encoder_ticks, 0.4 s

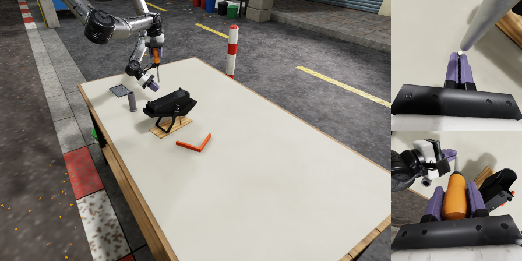R joints 55 11 -94 100 54 -86 -23, 363 49 306, 0 0 -100, 91 41 0, 37. L joints 15 12 -84 75 -33 -75 109, 343 45 99, 73 20 -66, 26 -97 0, 2. Torso joints 636. Base. Camera 1166 -1004 788, -37 70 -61, 88 47 0
2672,2174,982,3185,2665,1069,1783,37,2218,2189,1097,2901,1671,1193,3292,2,636,0,0,2048

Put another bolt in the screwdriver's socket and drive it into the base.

2673,2174,983,3186,2666,1068,1784,0,2220,2201,1093,2924,1672,1194,3278,0,636,0,0,2048
